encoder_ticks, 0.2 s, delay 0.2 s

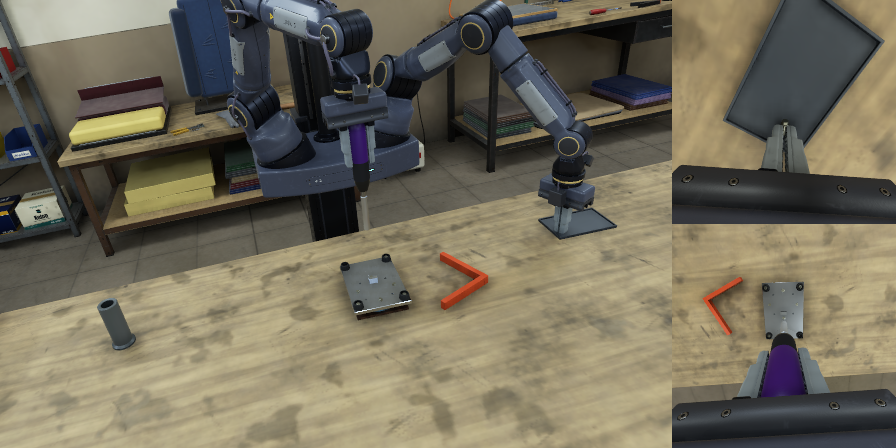R joints -29 44 -9 64 -13 81 25, 547 -45 320, 1 0 -100, 0 -100 0, 32. L joints 10 58 -36 78 18 41 72, 497 446 15, -1 0 -100, 92 39 -1, 3. Torso joints 534. Base. Camera 1398 -246 688, -85 14 -50, 23 97 -12
1714,2545,1948,2773,1900,2964,2336,32,2165,2709,1644,2930,2256,2519,2866,3,534,0,0,2048

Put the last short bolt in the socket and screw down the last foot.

1714,2544,1948,2773,1900,2965,2337,0,2160,2683,1648,2940,2249,2533,2848,0,534,0,0,2048
